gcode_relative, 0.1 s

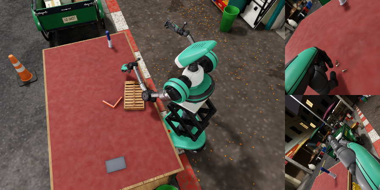R 608 -353 344, 64 76 4, 76 -64 3, 0, tips 64 96 80, 23 80 105, 5 84 111, -13 78 105, -32 68 91. L 680 130 41, 3 0 -100, -100 -9 -3, 2, tips 17 -34 106, 18 -60 108, 6 -43 74, -10 -40 66, -21 -39 59. Base. Camera -349 999 1579, 39 -41 -83, -74 -67 -2

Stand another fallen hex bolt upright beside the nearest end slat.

T2 G91 G1 X1.9 Y-6.1 Z-10.8 A0.2 B-0.4 C-1.7 S1.8
